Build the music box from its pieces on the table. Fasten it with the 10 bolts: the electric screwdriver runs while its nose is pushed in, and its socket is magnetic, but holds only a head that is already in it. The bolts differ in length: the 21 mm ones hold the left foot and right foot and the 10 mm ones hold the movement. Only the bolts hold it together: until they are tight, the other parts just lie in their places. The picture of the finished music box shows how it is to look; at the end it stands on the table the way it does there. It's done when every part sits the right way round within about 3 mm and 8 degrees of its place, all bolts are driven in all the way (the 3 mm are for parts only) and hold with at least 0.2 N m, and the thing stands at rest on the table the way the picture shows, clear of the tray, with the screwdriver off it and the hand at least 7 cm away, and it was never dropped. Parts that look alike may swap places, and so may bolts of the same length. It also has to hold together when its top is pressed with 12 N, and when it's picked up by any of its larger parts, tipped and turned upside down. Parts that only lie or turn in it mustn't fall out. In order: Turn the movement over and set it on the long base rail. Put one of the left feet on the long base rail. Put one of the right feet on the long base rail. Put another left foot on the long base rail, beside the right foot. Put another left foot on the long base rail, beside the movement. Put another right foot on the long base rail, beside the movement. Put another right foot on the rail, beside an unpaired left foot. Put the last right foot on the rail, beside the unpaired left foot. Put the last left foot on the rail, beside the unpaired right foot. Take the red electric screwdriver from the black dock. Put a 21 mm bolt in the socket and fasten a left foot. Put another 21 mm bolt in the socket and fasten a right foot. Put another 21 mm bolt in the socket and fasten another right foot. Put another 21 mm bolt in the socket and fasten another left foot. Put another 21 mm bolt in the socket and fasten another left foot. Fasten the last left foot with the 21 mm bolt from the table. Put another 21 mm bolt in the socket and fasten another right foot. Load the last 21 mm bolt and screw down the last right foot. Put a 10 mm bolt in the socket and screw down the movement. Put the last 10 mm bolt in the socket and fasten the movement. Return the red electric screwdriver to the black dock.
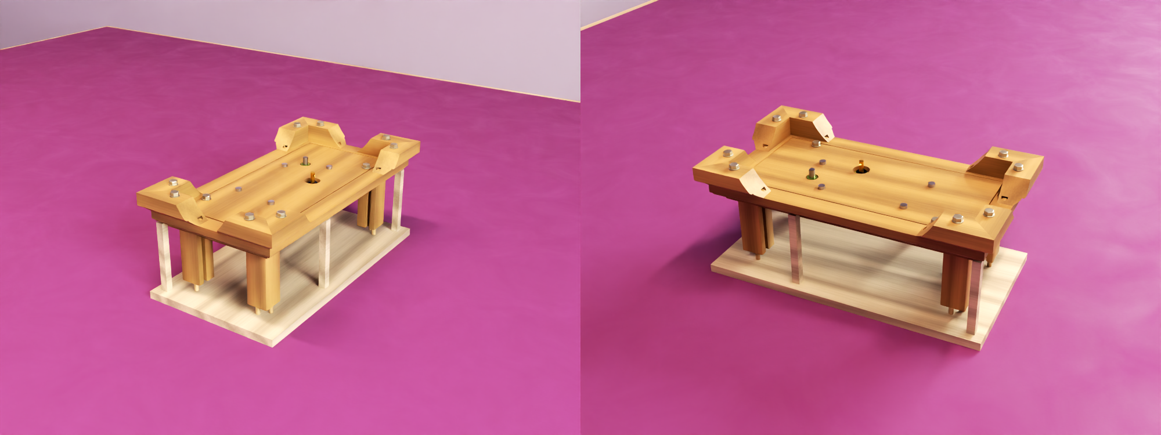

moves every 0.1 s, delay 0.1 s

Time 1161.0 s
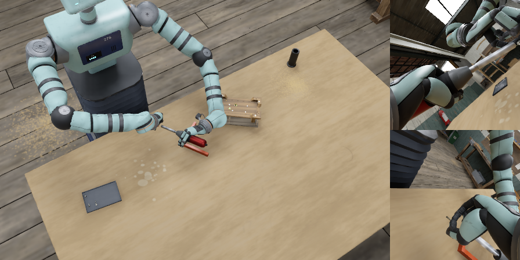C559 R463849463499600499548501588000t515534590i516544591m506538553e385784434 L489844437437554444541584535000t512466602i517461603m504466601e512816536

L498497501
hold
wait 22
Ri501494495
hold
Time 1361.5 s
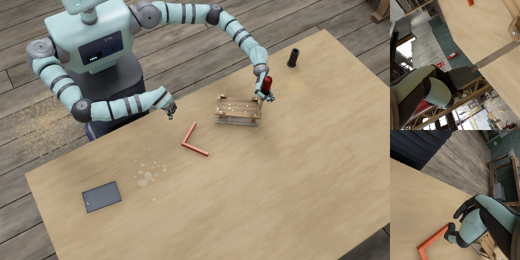C559 R480841472520593470516527595005t515527590i515552592m505536562e400788444 L584815475567534434569505572000t512465602i517461603m504466601e525793578

hold
hold
hold
hold
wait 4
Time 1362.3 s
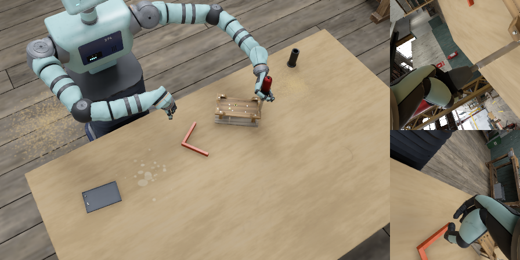C559 R480841472520593470516527595005t515527590i515552592m505536562e400788444 L584815475567534434569505572000t512465602i517461603m504466601e525793578

hold
hold
hold
hold
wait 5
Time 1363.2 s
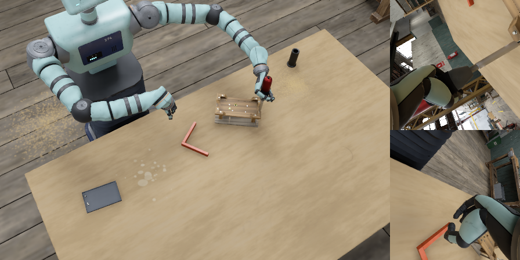C559 R480841472520593470516527595005t515527590i515552592m505536562e400788444 L584815475567534434569505572000t512465602i517461603m504466601e525793578

hold
hold
Lt506480491
hold
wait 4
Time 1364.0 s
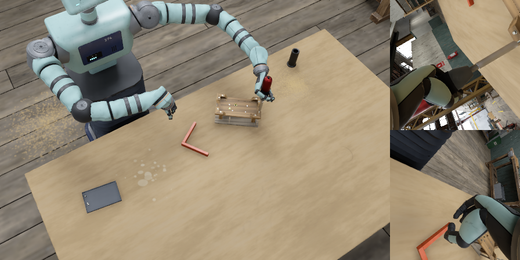C559 R480841472520593470516527595005t515527590i515552592m505536562e400788444 L584815475567534434569505572000t512465602i517461603m504466601e525793578

hold
hold
hold
hold
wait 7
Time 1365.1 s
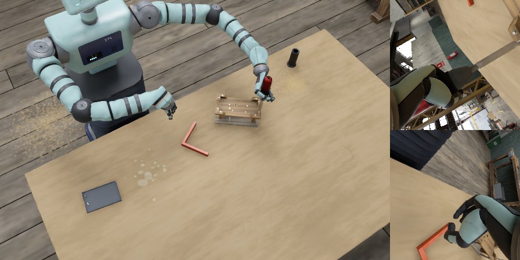C559 R480841472520593470516527595005t515527590i515552592m505536562e400788444 L584815475567534434569505572000t512465602i517461603m504466601e525793578

hold
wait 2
L497498500
hold
L497498501
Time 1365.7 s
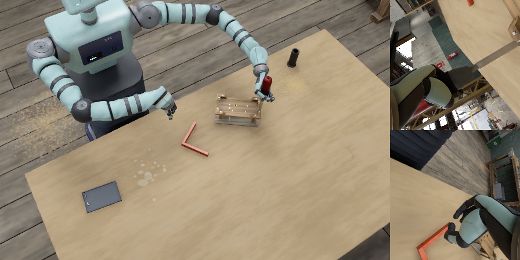C559 R480841472520593470516527595005t515527590i515552592m505536562e400788444 L584816475567534434569505572000t512465602i517461603m504466601e525793578

hold
L498498501
L498498500
L498498500
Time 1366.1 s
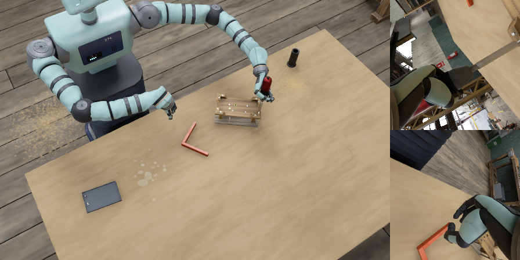C559 R480841472520593470516527595005t515527590i515552592m505536562e400788444 L584816475567534434569505572000t512465602i517461603m504466601e525793578

L498499501
hold
L497498501
L497499500
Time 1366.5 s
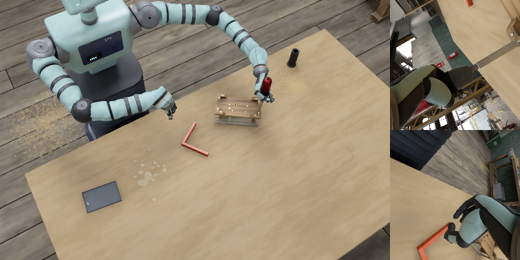C559 R480841472520593470516527595005t515527590i515552592m505536562e400789444 L584817475567534434569505572000t512465602i517461603m504466601e525794577

L498500500
L498501501
L498501501
L498501501
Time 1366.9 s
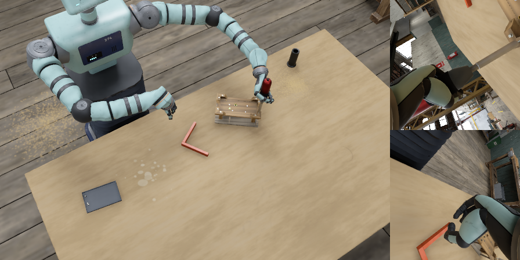C559 R480841472520593470516527595005t515527590i515552592m505536562e400788444 L584818475567534434569505572000t512465602i517461603m504466601e525794577

L498500501
L498499501
L497499501
L497499501
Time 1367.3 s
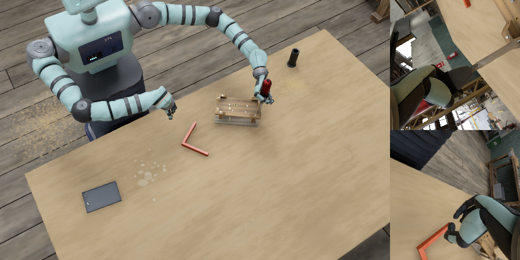C559 R480841472520593470516527595005t515527590i515552592m505536562e400788444 L584820475567534434569505572000t512465602i517461603m504466601e525795577

L498499501
L498497501
hold
hold
hold
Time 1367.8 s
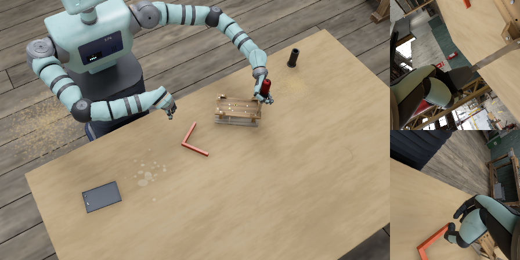C559 R480841472519593470516527595005t515527590i515552592m505536562e400789444 L583820475567534434569505572000t512465602i517461603m504466601e525795577

hold
hold
hold
hold
hold
hold
hold
Lt506479490
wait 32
L498496500
hold
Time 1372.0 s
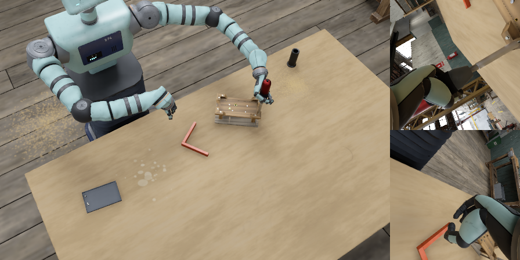C559 R480841472520593470516527595005t515527590i515552592m505536562e400788444 L583820475567534434569505572000t512465602i517461603m504466601e525795577

L498496501
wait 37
Lt507479490
hold
hold
hold
hold
hold
hold
hold
hold
hold
L498498501
hold
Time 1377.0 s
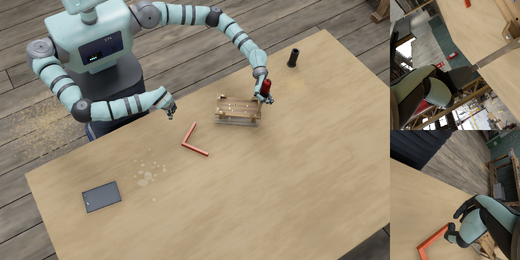C559 R480841472520593470516527595005t515527590i515552592m505536562e400788444 L584819475567534434569505572000t512465602i517461603m504466601e525795577

L498499501
hold
L498497501
hold
hold
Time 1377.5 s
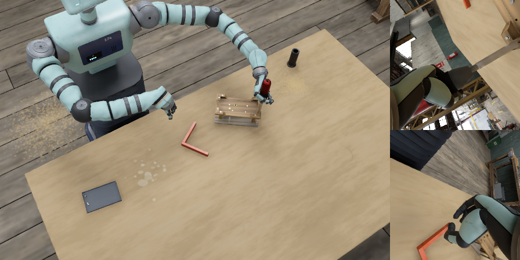C559 R480841472520593470516527595005t515527590i515552592m505536562e400789444 L584820475567534434569505572000t512465602i517461603m504466601e525796577

hold
hold
hold
hold
hold
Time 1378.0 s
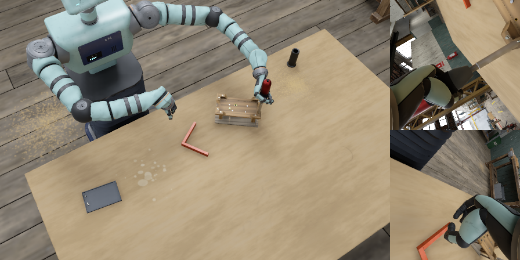C559 R480841472520593470516527595005t515527590i515552592m505536562e400789444 L584820475567534434569505572000t512465602i517461603m504466601e525796577

L497498501
L497499501
L498500501
L499501500
L499501500
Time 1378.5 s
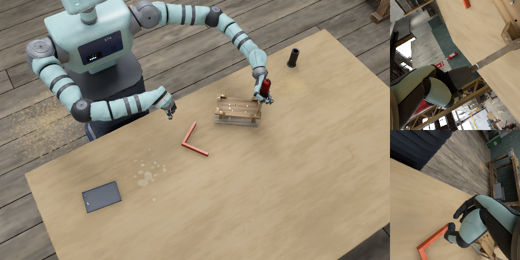C559 R480841472520593470516527595005t515527590i515552592m505536562e400788444 L583820475567534434569505572000t512465602i517461603m504466601e525796577

hold
hold
L498500500
hold
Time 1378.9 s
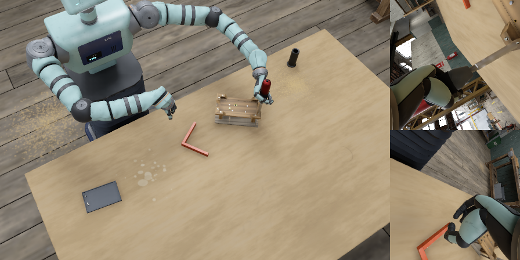C559 R480841472520593470516527595005t515527590i515552592m505536562e400789444 L583820475567534434569505572000t512465602i517461603m504466601e525796577

L498500501
hold
L499500501
hold
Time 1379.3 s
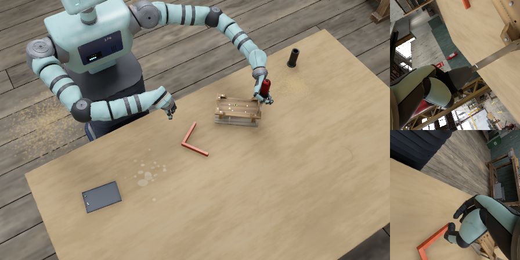C559 R480841472520593470516527595005t515527590i515552592m505536562e400789444 L583820475567534434569505572000t512465602i517461603m504466601e525796577

hold
L498501500
hold
hold
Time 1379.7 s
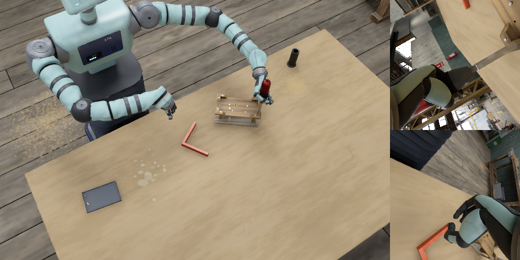C559 R480841472520593470516527595005t515527590i515552592m505536562e400789444 L583821475567534434569505572000t512465602i517461603m504466601e525796577

hold
hold
hold
L499500501
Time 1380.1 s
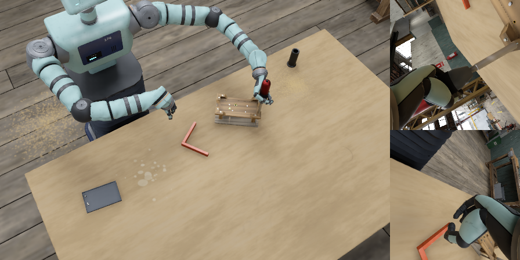C559 R480841472520593470516527595005t515527590i515552592m505536562e400789444 L583821475567534434569505572000t512465602i517461603m504466601e525796577

hold
hold
hold
hold
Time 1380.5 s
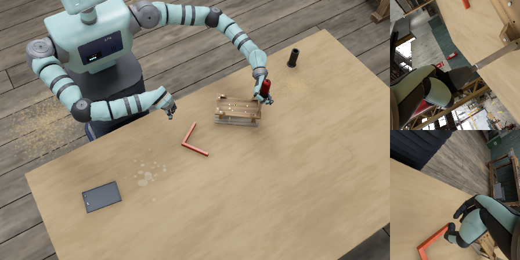C559 R480841472520593470516527595005t515527590i515552592m505536562e400789444 L583821475567534434569505572000t512465602i517461603m504466601e525796577

hold
hold
hold
R498499499
R492500493500501500500
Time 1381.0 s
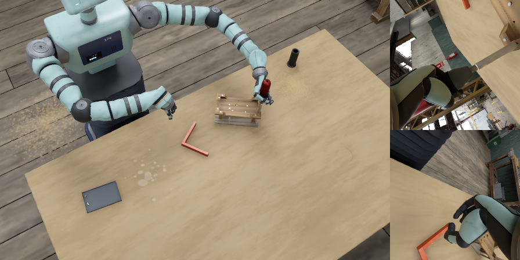C559 R480841472520593470516527595005t515527590i515552592m505536562e400789444 L583821475567534434569505572000t512465602i517461603m504466601e525796577

R484501485501503500500 L498500500
R476503476502505500500 L498500500
R470505468503506501500
R467505464503506501500 L499500500
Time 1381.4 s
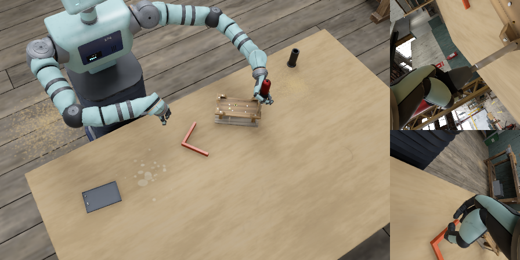C559 R472842463518594471521525594005t515527590i515552592m505536562e393790439 L583821475567534434569505572000t512465602i517461603m504466601e525796577

R465504463503507501500
R465504464503508501500 L499501500
R466504465503508501500
R465503463504508501500
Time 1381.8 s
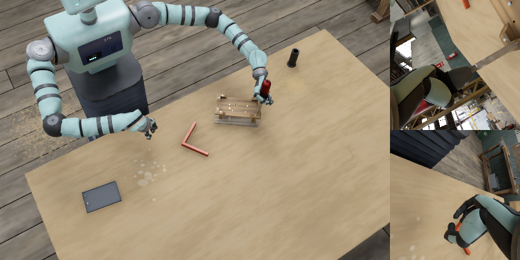C559 R457845447514595474532521593005t515527590i515552592m505536562e376792431 L584821475567534434569505572000t512465602i517461603m504466601e525796576

R464502462504508501500
R464503462503509501500e467498494
R465504462503509501500 L498500501
R465505463504509501500
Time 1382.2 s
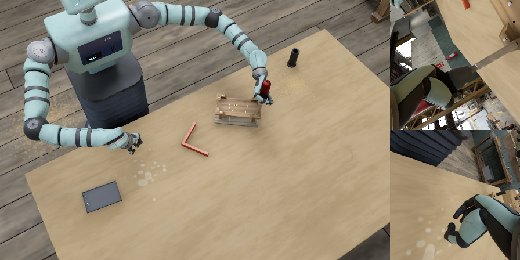C559 R441847431510597477543516589005t515527590i515552592m505536562e359793427 L583821475567534434569505572000t512465602i517461603m504466601e525796576

R465505464504509501500
R465505463504510502500
R465504464504510501500
R464505465504510501500 L499501500
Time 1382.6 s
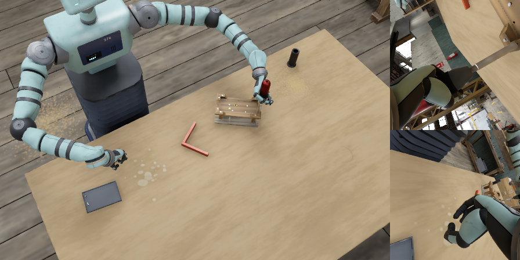C559 R425849414506598483556511582005t515527590i515552592m505536562e346793427 L583821475567534434569505572000t512465602i517461603m504466601e525796577

R464505464504510501500
R465505463504511501500
R465506463504512502500e494499501
R466510464504512502500
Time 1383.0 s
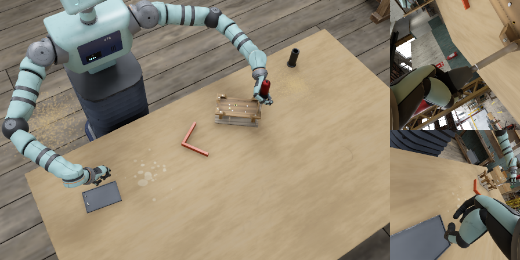C559 R409852399502599489568506573005t515527590i515552592m505536562e338794428 L583821475567534434569505572000t512465602i517461603m504466601e525796576

R467513465504513501500 L499501501
R471519469505513501500
R477524475505513501500e520521503
R487523485503509501500 L500501501
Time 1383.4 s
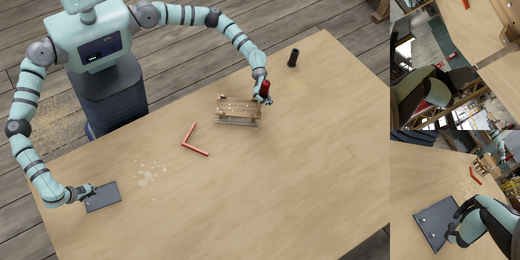C559 R395860384500600498581502558005t515527590i515552592m505536562e340797429 L583821475567534434569504572000t512465602i517461603m504466601e525797577

R495519496501505501500
R499510501
L499501501
hold
